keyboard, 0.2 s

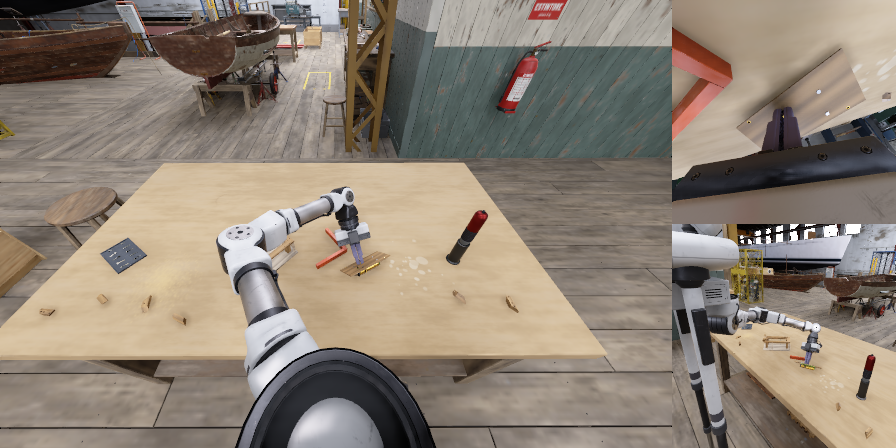R 81 644 447, 27 80 -53, 96 -19 20, 2. Base. Head 0 46. Camera 680, 0 72 69, 100 0 0

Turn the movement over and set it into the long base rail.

> d2 r4 s3 i8 j1 x2
